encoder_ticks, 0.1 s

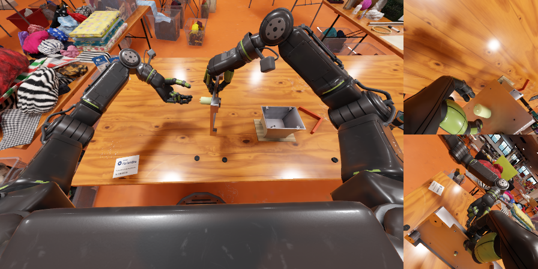R joints 74 36 -56 101 95 -76 -25, 470 -60 284, 8 8 -99, 11 99 9, 0, tips 18 44 122, 23 57 125, 4 56 125, -12 56 122, -27 54 109. L joints 61 30 -51 72 109 -86 110, 519 43 232, -26 -97 0, 1 0 100, 44, tips 15 -18 124, 24 -76 125, 6 -76 125, -10 -40 66, -21 -39 60. Torso joints 410. Base. Head -1 58. Camera 93 -1 604, 52 -1 -85, -2 -100 0
2889,2462,1413,3191,3126,1182,1762,0,18,44,122,23,57,125,4,56,125,-12,56,122,-27,54,109,2745,2387,1473,2870,3286,1064,3297,44,15,-18,124,24,-76,125,6,-76,125,-10,-40,66,-21,-39,60,410,0,0,2048,2033,2712

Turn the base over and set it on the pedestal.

2892,2462,1414,3192,3127,1181,1764,0,18,66,110,20,39,117,5,50,121,-12,53,121,-28,54,108,2746,2387,1473,2869,3286,1063,3296,44,16,-18,124,23,-76,125,6,-76,125,-10,-40,65,-21,-39,59,410,0,0,2048,2033,2712
